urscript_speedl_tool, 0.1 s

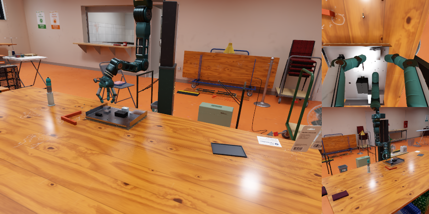R -332 415 1253, 0 100 0, 80 0 60, 52, tips 0 -34 153, 30 17 153, -30 17 152. Base. Camera 494, 2 34 94, 100 -5 0

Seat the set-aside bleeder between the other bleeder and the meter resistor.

speedl(in_tool([-0.034, -0.013, 0.010, 0.00, 0.00, 0.00]), a=5)
rq_move(165)
set_thumb([0.000, 0.000, 0.000])
set_index([0.000, 0.000, 0.000])
set_middle([0.000, 0.000, 0.000])
set_base([0.000, 0.000, 0.00])
